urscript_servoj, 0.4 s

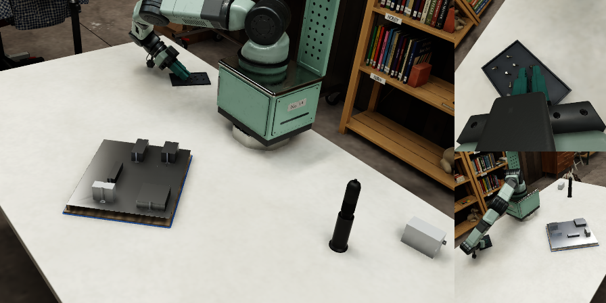R joints 57 91 -47 67 27 89 140, 1 -439 785, -42 70 -57, 86 51 -1, 10. Camera 1040 1032 1687, -54 -62 -57, -78 62 7
servoj([0.9883, 1.5848, -0.8121, 1.1627, 0.4717, 1.5483, 2.4444])
rq_move(227)

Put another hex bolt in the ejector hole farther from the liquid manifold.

servoj([0.9913, 1.5910, -0.8104, 1.1561, 0.4739, 1.5469, 2.4470])
